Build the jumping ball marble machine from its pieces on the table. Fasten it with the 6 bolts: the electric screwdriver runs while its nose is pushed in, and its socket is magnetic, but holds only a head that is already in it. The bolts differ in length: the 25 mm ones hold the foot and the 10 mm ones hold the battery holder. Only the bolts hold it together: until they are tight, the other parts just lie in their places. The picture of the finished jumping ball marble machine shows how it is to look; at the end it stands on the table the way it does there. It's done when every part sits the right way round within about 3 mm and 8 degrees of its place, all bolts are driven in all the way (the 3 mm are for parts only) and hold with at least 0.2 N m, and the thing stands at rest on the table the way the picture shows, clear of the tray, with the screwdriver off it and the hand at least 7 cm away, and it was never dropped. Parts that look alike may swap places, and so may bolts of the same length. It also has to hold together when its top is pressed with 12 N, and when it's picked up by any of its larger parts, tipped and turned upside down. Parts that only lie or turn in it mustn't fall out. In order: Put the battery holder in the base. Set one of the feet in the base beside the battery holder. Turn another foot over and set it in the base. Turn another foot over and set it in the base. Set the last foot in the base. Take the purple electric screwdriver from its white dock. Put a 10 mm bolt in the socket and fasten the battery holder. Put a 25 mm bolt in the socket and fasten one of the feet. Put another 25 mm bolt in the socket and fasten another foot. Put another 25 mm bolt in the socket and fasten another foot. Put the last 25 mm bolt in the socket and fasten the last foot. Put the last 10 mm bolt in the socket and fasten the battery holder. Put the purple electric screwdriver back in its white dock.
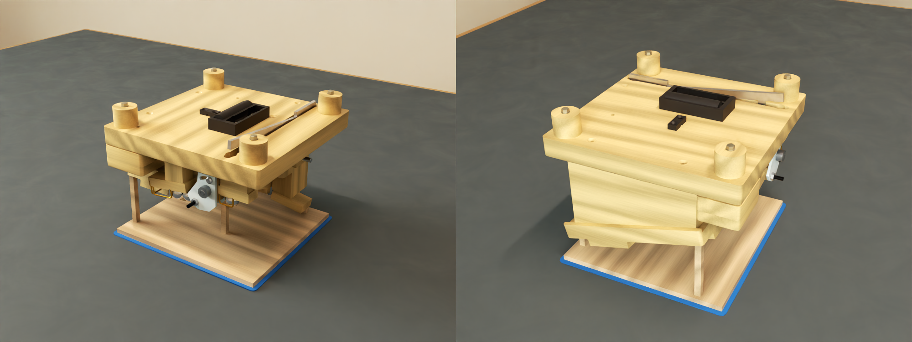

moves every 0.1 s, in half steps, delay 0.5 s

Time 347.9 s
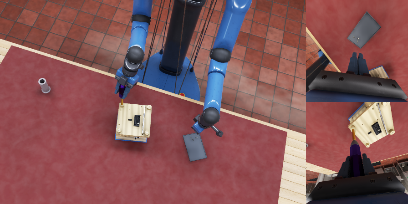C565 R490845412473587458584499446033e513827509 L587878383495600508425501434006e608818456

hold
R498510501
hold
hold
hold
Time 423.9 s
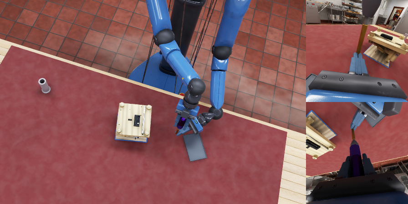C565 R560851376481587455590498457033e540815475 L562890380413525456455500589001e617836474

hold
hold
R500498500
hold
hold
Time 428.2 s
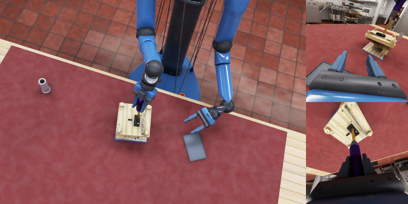C565 R511844395475587457584497446033e519830491 L577886388414525456455500589060e620838485

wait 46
R501502502
R501506502
R501508502
R501506502
R500506500
R500506500
hold
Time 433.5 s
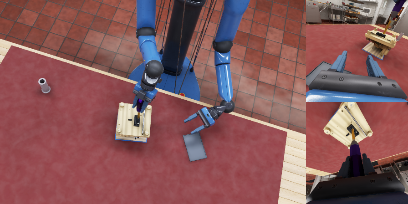C565 R511845395475587457584497446033e519830491 L577886387414525456455500589060e620838485

R501500502
hold
hold
hold
hold
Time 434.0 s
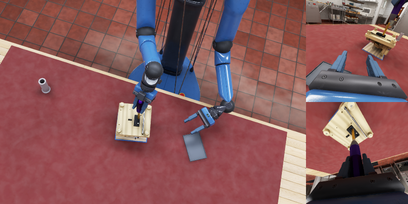C565 R511847395475587457584497446033e519830492 L577886387414525456455500589060e620839485

hold
R500502500
R499506498
R499508498
R498508501
hold
R497508499
R497510499
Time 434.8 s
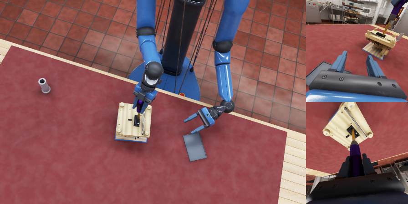C565 R511848395475587457584497446033e519830492 L577886388414525456455500589060e620838485

R499508498
R499508498
R499510498
L499500498
hold
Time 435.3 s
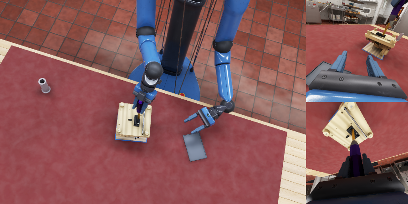C565 R511848395476587457584497446033e519830492 L577886388414525456455500589060e620838485

R498508501
R497510499
hold
hold
hold
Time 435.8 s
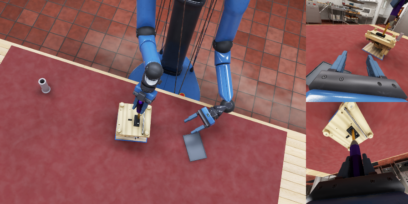C565 R511848395475587457584497446033e519830492 L577886388414525456455500589060e620838485

hold
hold
hold
hold
hold
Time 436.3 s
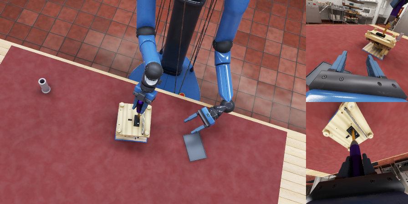C565 R511849395476587457584497446033e519830492 L577886388414525456455500589060e620838485

R500510500
hold
R501510502
hold
R500510500
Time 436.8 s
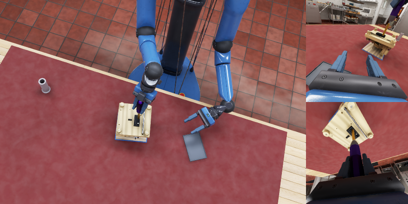C565 R511849395476587457584497446033e519830492 L577886388414525456455500589060e620838485

hold
hold
R500510500
hold
R500510500
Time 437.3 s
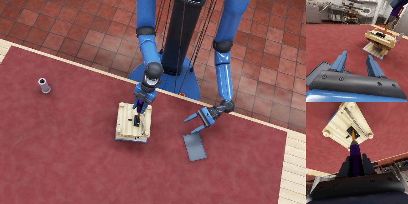C565 R512849395475586456584497446033e519831493 L577886388414525456455500589060e620838485

hold
R500512500
hold
hold
hold
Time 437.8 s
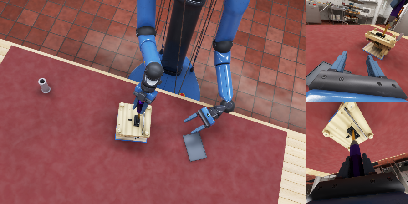C565 R512849395475587457584498446033e519831493 L577886388414525456455500589060e620838485

hold
R498510501
R500510500500502500500
hold
hold
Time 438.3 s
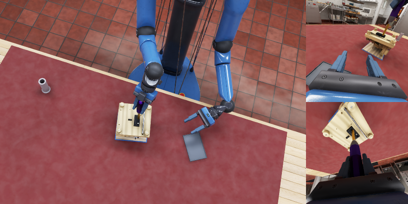C565 R512849395475587456585498447033e519831493 L577886388414525456455500589060e620838485

hold
R498512501
hold
hold
R499510498
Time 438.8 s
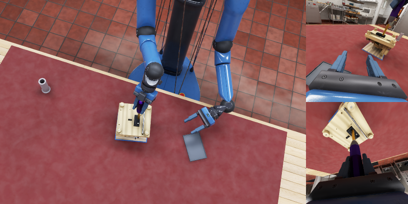C565 R512849395475586457584498446033e519831493 L577886388414525456455500589060e620838485

hold
hold
R500512500
hold
hold
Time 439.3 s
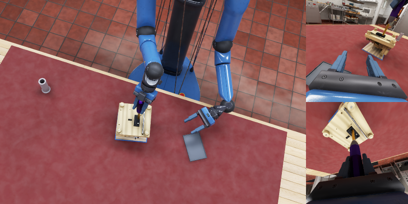C565 R512849395475586456584497446033e519831493 L577886388414525456455500589060e620838485

hold
hold
hold
hold
hold
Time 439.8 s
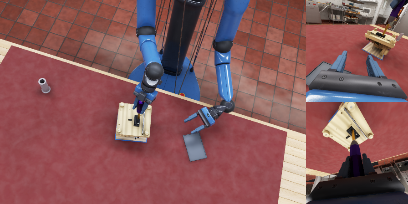C565 R512849395475586457584498446033e519831493 L577886388414525456455500589060e620838485

hold
hold
hold
hold
hold
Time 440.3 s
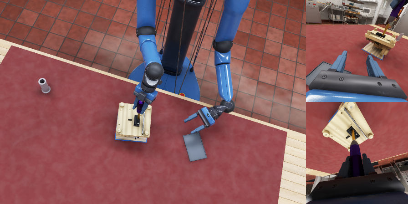C565 R512849395475586457584498446033e519831493 L577886388414525456455500589060e620838485

hold
hold
hold
hold
hold
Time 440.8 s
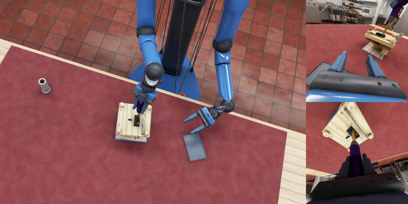C565 R512849395475586457584498446033e519831493 L577886388414525456455500589060e620838485

hold
hold
hold
hold
hold
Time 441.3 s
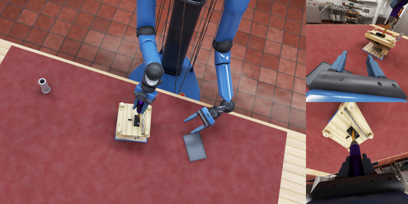C565 R512849395474586457584498446033e519831493 L577886388414525456455500589060e620838485

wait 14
R498506501
R498498501
R498484501
R500468500
R500458500
R501466502
R501480502
hold
R500498500
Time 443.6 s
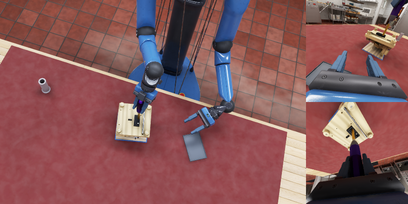C565 R512848395475586457584497446033e519831493 L577886387414525456455500589060e620839485

R500498500
hold
hold
hold
hold
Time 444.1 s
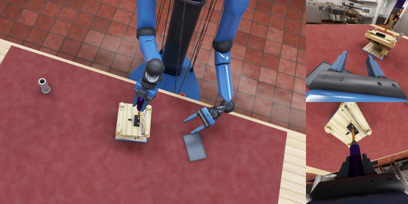C565 R512841395475587457584497446033e519829490 L577886388414525456455500589060e620839485

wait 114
R501492502
R501484502
R495470503
R487456505
R464462514
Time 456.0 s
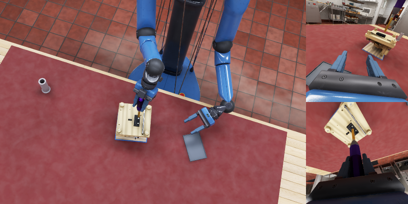C565 R511841395475587457584497446033e519829490 L577886387414525456455500589060e620838485

R434482526
R414498536500502500500
R407504540500504500500
R407506540500504500500
R411506538500504500500
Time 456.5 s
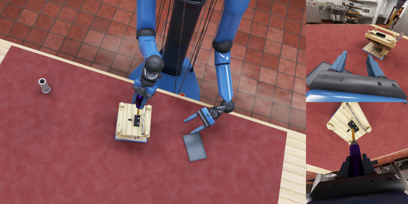C565 R509834396475587457584497446033e519828488 L577886387414525456455500589060e620838485

R411508538500504500500
R410508536500504500500
R408508537501504502500
R409508539501504502500
R411508538500504500500
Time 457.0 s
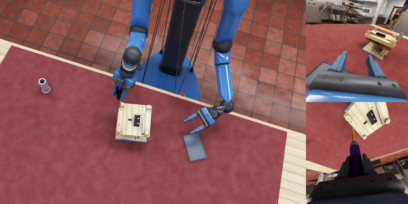C565 R485835405474587457583497444033e510831493 L577886387414525456455500589060e620838485

R411508538500504500500
R411508538500504500500
R411508538501506502500
R412508539
R412508539500504500500
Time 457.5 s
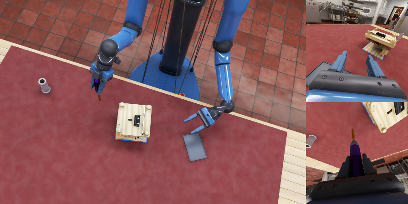C565 R459838416473587458581497441033e502833499 L577886387414525456455500589060e620838485

R411508538498504501500
R411510538498504501500
R411510538500504500500
R411512538501504502500
R412512535501504502500
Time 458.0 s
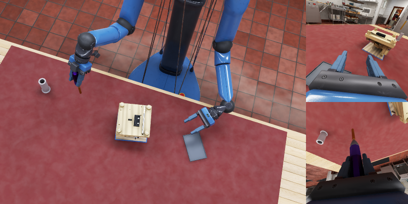C565 R434841426471587460579497438033e494832503 L577886387414525456455500589060e620838485

R412512535500504500500
R416510535500504500500
R422512533501504502500
R434512529
R449510523500502500500
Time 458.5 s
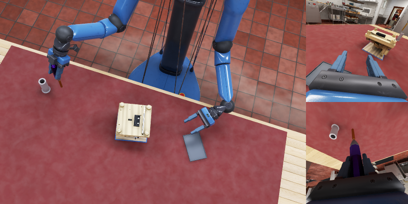C565 R409845436470587460576497436033e483829505 L577886387414525456455500589060e620838485

R464508514
R480506509
R491502505
hold
hold
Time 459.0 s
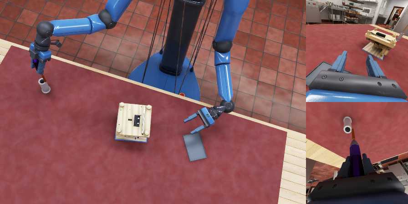C565 R387849445469587462575497433033e472824506 L577886387414525456455500589060e620838485

hold
hold
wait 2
R501498502
hold
hold
